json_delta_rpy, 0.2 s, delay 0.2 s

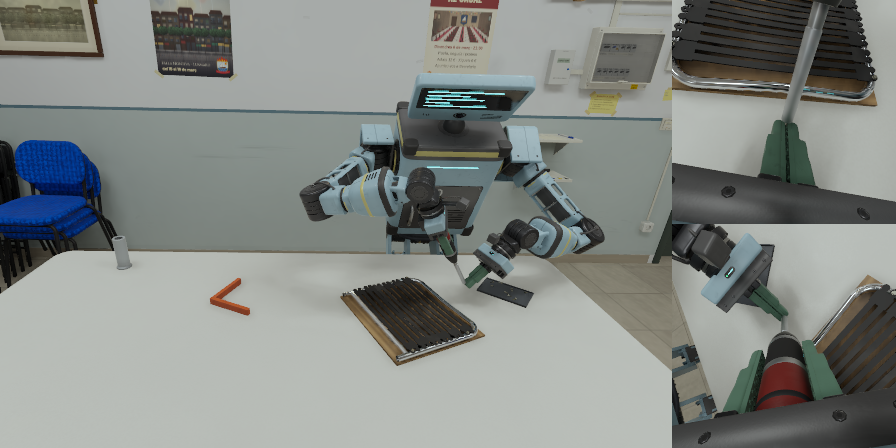R 449 -74 198, -14 49 -86, 93 -22 -28, 37. L 422 13 62, 18 -70 -69, -97 -26 1, 1. Base. Camera 1411 -408 654, -92 2 -38, 1 100 2

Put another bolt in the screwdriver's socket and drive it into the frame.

{"right": {"grip": 0.24}, "left": {"grip": 0.00}}
